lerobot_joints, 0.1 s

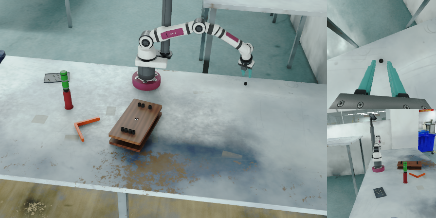R joints -87 63 55 13 64 82, -66 593 82, -40 21 -89, 48 88 0, 30. Camera 1758 244 1191, -79 -6 -62, -11 99 4
{"j1.pos": -86.7, "j2.pos": 62.7, "j3.pos": 55.0, "j4.pos": 13.5, "j5.pos": 64.1, "j6.pos": 81.6, "grip.pos": 38}

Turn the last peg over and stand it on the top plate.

{"j1.pos": -84.2, "j2.pos": 63.3, "j3.pos": 59.5, "j4.pos": 25.6, "j5.pos": 60.3, "j6.pos": 71.6, "grip.pos": 38}
